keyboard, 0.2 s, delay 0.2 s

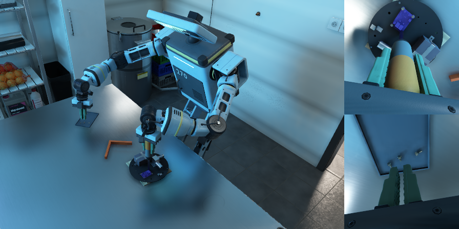R -495 1064 1357, -3 98 -21, 99 0 -13, 8. L -66 943 970, 0 100 0, -86 0 51, 34. Base. Camera 1113, 3 60 80, 100 -5 0

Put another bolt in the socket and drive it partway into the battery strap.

R> f1 s1 L> x34
